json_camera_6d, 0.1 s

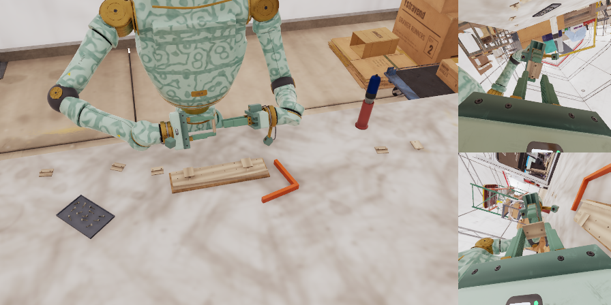R -56 -82 1215, 97 -15 17, 12 97 22, 40. L -8 -91 1221, -97 16 -16, 20 22 -96, 26. Base. Camera 1711, 0 -73 -69
{"right": {"position": [-0.056, -0.082, 1.215], "rotation": [0.197, 0.195, -0.961, 0.116, 0.968, 0.221], "gripper": 0.040}, "left": {"position": [-0.008, -0.091, 1.221], "rotation": [0.119, 0.962, 0.245, 0.197, 0.219, -0.956], "gripper": 0.026}, "base": [0.000, 0.000, 0.000]}

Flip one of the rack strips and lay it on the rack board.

{"right": {"position": [-0.061, -0.077, 1.216], "rotation": [0.230, 0.146, -0.962, 0.064, 0.984, 0.165], "gripper": 0.001}, "left": {"position": [0.008, -0.099, 1.201], "rotation": [0.187, 0.944, 0.271, 0.158, 0.243, -0.957], "gripper": 0.026}, "base": [0.000, 0.000, 0.000]}
